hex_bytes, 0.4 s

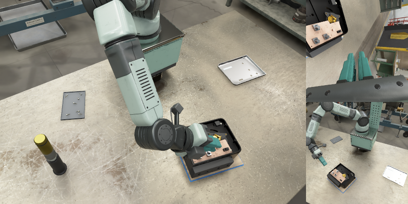R 221 588 300, 81 55 19, 54 -83 14, 12. Camera 829, 6 80 60, 100 -8 0

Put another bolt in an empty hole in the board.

8467B286CAC8929131DF6
